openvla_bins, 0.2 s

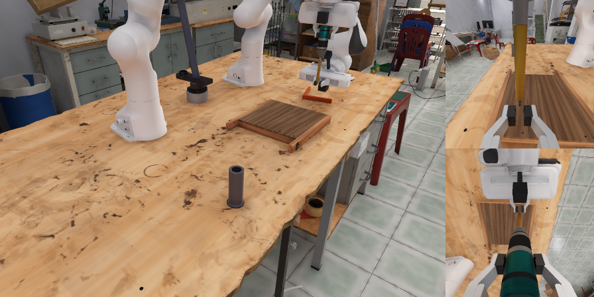R 365 -408 1174, 0 87 50, 80 30 -51, 35. L 373 -255 1276, -59 48 -65, -80 -30 51, 10. Camera 560, 0 -87 -50

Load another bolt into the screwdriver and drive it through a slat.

126 125 124 128 128 128 1 138 123 145 128 133 127 31
